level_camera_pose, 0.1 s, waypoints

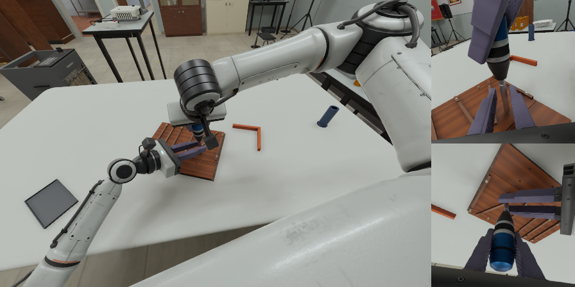R -61 333 352, -13 84 53, -97 0 -22, 37. L -59 426 343, 73 34 59, 63 0 -78, 26. Base. Head -20 50. Camera 492, 0 77 64, 100 0 0
R485583338487584553403500478037 L485606336573534559563500422026 B500500500 E500500

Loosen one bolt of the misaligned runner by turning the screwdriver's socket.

R485583338487584553403500478027 L486607335573534559562500422020 E501501
